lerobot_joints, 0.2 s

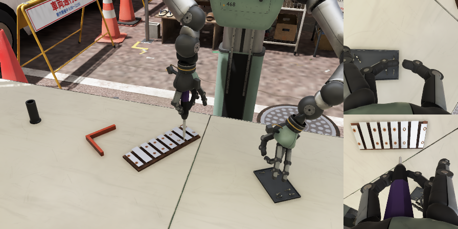R joints 110 19 -127 89 -61 20 9, 578 -131 203, -1 0 -100, -86 50 1, 21, tips 0 -22 144, 23 87 142, 0 18 145, -23 78 145. L joints 44 36 -47 77 -71 -14 138, 599 160 65, 15 -47 -87, -88 -47 10, 6, tips 0 12 129, 23 -102 129, 0 -11 131, -23 -102 129. Torso joints 777. Base. Camera 1503 82 808, -80 -23 -56, -28 96 1
{"right_j1.pos": 110.3, "right_j2.pos": 18.5, "right_j3.pos": -126.6, "right_j4.pos": 88.7, "right_j5.pos": -60.7, "right_j6.pos": 20.3, "right_j7.pos": 9.2, "right_grip.pos": 17, "right_thumb_x.pos": 0.0, "right_thumb_y.pos": -21.6, "right_thumb_z.pos": 144.2, "right_index_x.pos": 23.0, "right_index_y.pos": 86.7, "right_index_z.pos": 141.5, "right_middle_x.pos": 0.0, "right_middle_y.pos": 17.5, "right_middle_z.pos": 144.8, "right_ring_x.pos": -23.0, "right_ring_y.pos": 77.7, "right_ring_z.pos": 145.2, "left_j1.pos": 44.3, "left_j2.pos": 36.2, "left_j3.pos": -46.6, "left_j4.pos": 77.0, "left_j5.pos": -71.0, "left_j6.pos": -14.5, "left_j7.pos": 137.6, "left_grip.pos": 4, "left_thumb_x.pos": 0.0, "left_thumb_y.pos": 12.2, "left_thumb_z.pos": 128.6, "left_index_x.pos": 23.0, "left_index_y.pos": -102.3, "left_index_z.pos": 129.1, "left_middle_x.pos": 0.0, "left_middle_y.pos": -11.0, "left_middle_z.pos": 130.5, "left_ring_x.pos": -23.0, "left_ring_y.pos": -102.5, "left_ring_z.pos": 128.9, "t1.pos": 776.5, "forward.pos": 0.0, "left.pos": 0.0, "turn_left.pos": 0.0}

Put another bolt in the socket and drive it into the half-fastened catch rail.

{"right_j1.pos": 109.2, "right_j2.pos": 24.1, "right_j3.pos": -126.0, "right_j4.pos": 91.4, "right_j5.pos": -62.0, "right_j6.pos": 17.3, "right_j7.pos": 8.0, "right_grip.pos": 5, "right_thumb_x.pos": 0.0, "right_thumb_y.pos": 0.5, "right_thumb_z.pos": 135.2, "right_index_x.pos": 23.0, "right_index_y.pos": 88.7, "right_index_z.pos": 139.9, "right_middle_x.pos": 0.0, "right_middle_y.pos": -16.5, "right_middle_z.pos": 125.8, "right_ring_x.pos": -23.0, "right_ring_y.pos": 77.6, "right_ring_z.pos": 145.3, "left_j1.pos": 56.9, "left_j2.pos": 32.7, "left_j3.pos": -61.2, "left_j4.pos": 70.8, "left_j5.pos": -78.9, "left_j6.pos": -21.5, "left_j7.pos": 149.2, "left_grip.pos": 5, "left_thumb_x.pos": 0.0, "left_thumb_y.pos": 13.0, "left_thumb_z.pos": 128.7, "left_index_x.pos": 23.0, "left_index_y.pos": -101.9, "left_index_z.pos": 129.1, "left_middle_x.pos": 0.0, "left_middle_y.pos": -11.1, "left_middle_z.pos": 130.4, "left_ring_x.pos": -23.0, "left_ring_y.pos": -102.6, "left_ring_z.pos": 128.8, "t1.pos": 776.0, "forward.pos": -0.1, "left.pos": -0.1, "turn_left.pos": 0.0}
